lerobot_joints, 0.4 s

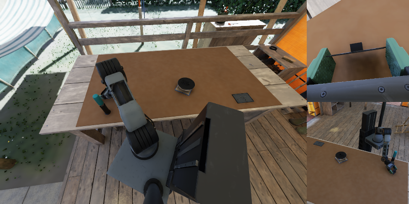R joints 37 55 104 132 47 17, 569 -261 43, 88 1 -47, 1 -100 0, 85. Torso joints 480. Base. Head -68 56. Camera -33 101 736, 21 -52 -83, -93 -38 0
{"j1.pos": 37.5, "j2.pos": 55.3, "j3.pos": 104.0, "j4.pos": 131.6, "j5.pos": 46.6, "j6.pos": 17.4, "grip.pos": 90, "t1.pos": 480.0, "forward.pos": 0.0, "left.pos": 0.0, "turn_left.pos": 0.0, "pan.pos": -67.8, "tilt.pos": 56.0}

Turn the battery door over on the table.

{"j1.pos": 37.5, "j2.pos": 53.9, "j3.pos": 104.8, "j4.pos": 128.4, "j5.pos": 41.0, "j6.pos": 20.3, "grip.pos": 87, "t1.pos": 480.1, "forward.pos": 0.0, "left.pos": 0.0, "turn_left.pos": 0.0, "pan.pos": -67.8, "tilt.pos": 56.0}
